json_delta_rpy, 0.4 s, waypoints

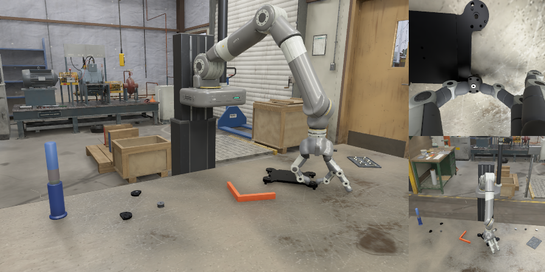R 647 98 19, 2 2 -100, 73 68 3, 18, tips 0 -26 158, 30 112 167, 0 15 159, -30 110 168. Base. Camera 1325 -763 426, -84 49 -22, 50 86 0

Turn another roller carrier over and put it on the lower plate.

{"arm": {"position": {"x": 0.8, "y": 0.6, "z": -1.0}, "grip": 0.17, "thumb": {"thumb_x": 0.0, "thumb_y": -2.4, "thumb_z": 0.4}, "index": {"index_x": 0.0, "index_y": 9.4, "index_z": -7.3}, "middle": {"middle_x": 0.0, "middle_y": 8.5, "middle_z": 0.9}, "ring": {"ring_x": 0.0, "ring_y": 11.7, "ring_z": -8.3}}}
